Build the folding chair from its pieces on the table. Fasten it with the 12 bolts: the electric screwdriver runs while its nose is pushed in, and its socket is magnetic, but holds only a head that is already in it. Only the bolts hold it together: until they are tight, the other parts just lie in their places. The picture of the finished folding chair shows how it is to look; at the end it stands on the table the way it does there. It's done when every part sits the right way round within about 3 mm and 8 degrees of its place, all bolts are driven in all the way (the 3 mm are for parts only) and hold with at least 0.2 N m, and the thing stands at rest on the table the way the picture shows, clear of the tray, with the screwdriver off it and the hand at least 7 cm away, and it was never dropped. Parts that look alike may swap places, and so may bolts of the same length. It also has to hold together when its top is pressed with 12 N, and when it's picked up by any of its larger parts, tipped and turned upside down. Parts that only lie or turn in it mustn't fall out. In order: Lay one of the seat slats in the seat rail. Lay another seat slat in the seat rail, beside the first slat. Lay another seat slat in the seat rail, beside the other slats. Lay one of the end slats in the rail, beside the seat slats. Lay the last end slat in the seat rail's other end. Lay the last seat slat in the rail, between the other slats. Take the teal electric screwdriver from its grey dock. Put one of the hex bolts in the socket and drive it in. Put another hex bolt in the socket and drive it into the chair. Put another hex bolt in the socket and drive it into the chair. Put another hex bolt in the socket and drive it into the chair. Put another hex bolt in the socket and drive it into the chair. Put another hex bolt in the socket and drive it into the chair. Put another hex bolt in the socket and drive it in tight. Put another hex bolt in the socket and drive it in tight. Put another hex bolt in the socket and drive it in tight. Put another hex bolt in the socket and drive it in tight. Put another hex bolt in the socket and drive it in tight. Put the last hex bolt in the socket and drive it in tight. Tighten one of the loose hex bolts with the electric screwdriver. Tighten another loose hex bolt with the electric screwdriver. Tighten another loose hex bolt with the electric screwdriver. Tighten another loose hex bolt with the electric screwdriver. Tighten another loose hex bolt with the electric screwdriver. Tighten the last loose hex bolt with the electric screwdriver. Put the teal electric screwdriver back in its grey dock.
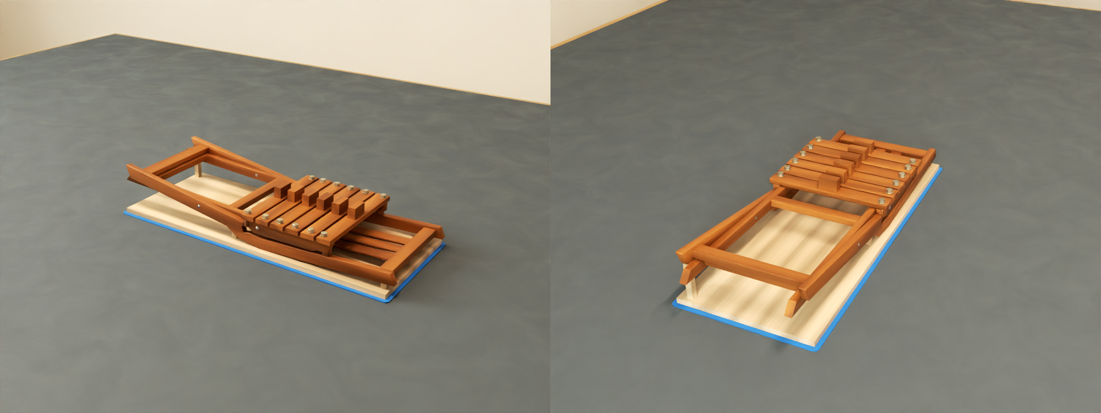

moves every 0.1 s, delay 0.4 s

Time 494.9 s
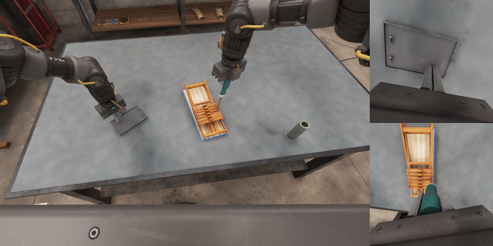C558 R541634373499600502587500549034e581538333 L424677366500600500424500435002e401562330 E500558

L526478495509483489500
L536480493512476483500
R499504500 L545484493513473479500
L549489493512472476500
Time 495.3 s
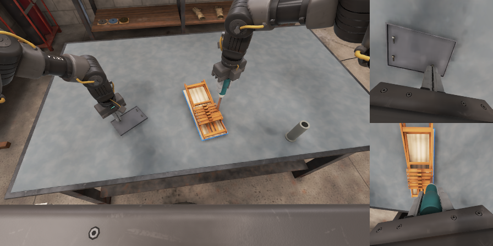C558 R541634373499600501587500549034e580539332 L426674366502600502426503433002e398558329 E500558

R500504500 L551492492510473474500
L552495491508474473500
L553497491507475471500e488538485
R500504500 L554499491506476470500
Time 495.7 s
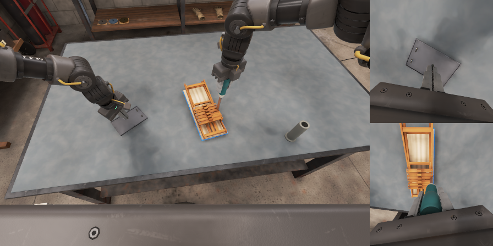C558 R541634373500600502587499549034e580539333 L440666363521596520454528416002e385560322 E500558

L553500492505477468500
L553500492503479467500
L553500492502481466500
L554498492501483465500
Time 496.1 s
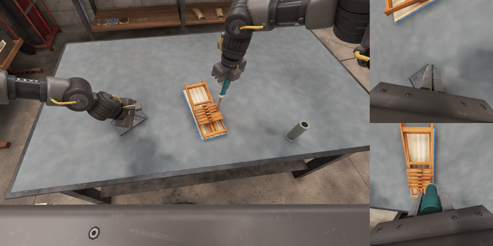C558 R541634373500600502587500549034e580539333 L458664360540583538492544411002e380570318 E500558

L553496492501484464500e528562480
L551494492500486463500
L545493492500489465500
R500504499 L534494494499493470500
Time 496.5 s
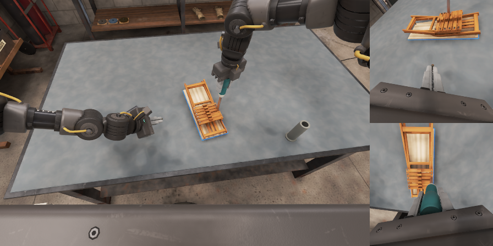C558 R541634373500600501587500549034e580539333 L481663356559557556541538417002e383596310 E500558

L523494496500496478500
R500504500 L512493498500498488500
L505493499
R500504500 L501495500
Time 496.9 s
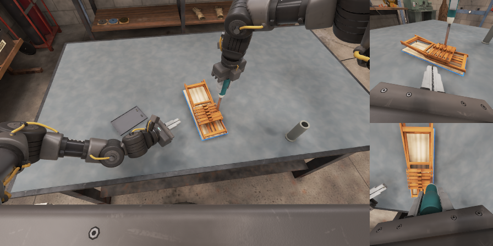C558 R540635373499600501587500549034e580539333 L499661353569528567567510426002e395616302 E500558

L500498500
hold
hold
R500504500
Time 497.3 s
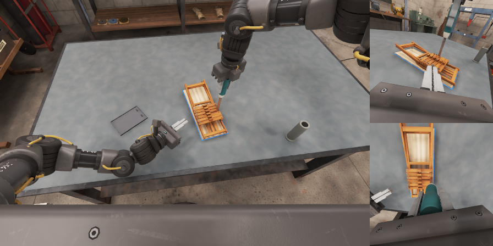C558 R541635373499600502587500549034e580539333 L503658352571518569570500428002e398619300 E500558

hold
hold
hold
hold
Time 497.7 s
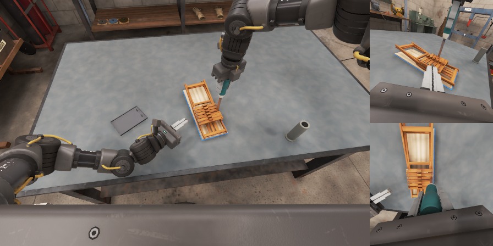C558 R541635373500600502587500549034e580539333 L503658352571518569570500428002e398619300 E500558

hold
hold
hold
hold
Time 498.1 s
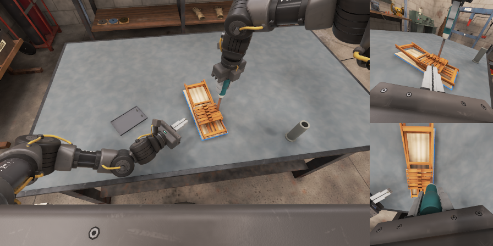C558 R541635373500600502587500549034e580539333 L503658352571518569570500428002e398619300 E500558

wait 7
R499502499
R499499500
R499497500
R500500500
R500504499
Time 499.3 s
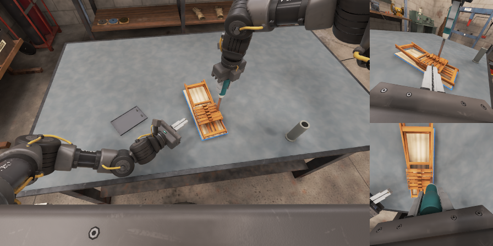C558 R541635373500600502587500549034e580539333 L503658352571518569570500428002e398619300 E500558

R500506499
R500506499
hold
R500503500
